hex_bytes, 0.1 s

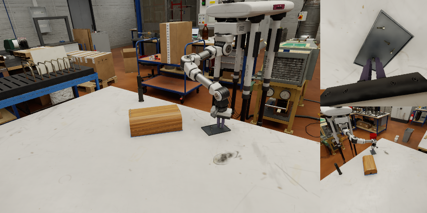R 331 636 1049, 9 98 17, -87 0 49, 12. Base. Camera 661, -2 42 90, 100 5 0

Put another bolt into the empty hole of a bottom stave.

8107FF81B800800800E3D800800800
